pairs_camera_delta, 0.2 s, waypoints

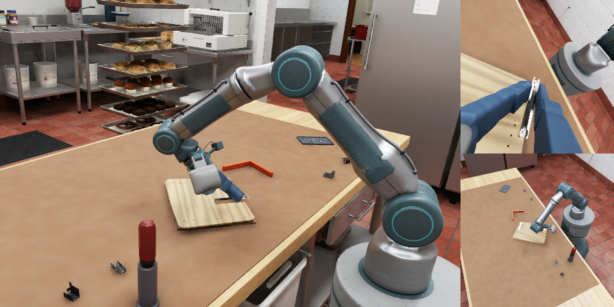R 20 117 1151, 72 65 26, 26 9 -96, 12. Base. Camera 609, 7 -93 -36

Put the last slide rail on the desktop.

position x=+3 y=+8 z=+3 rotation rx=-0.1 ry=+0.0 rz=+0.1 grip=-4 | base forward=+0 left=+0 turn_left=+0.0
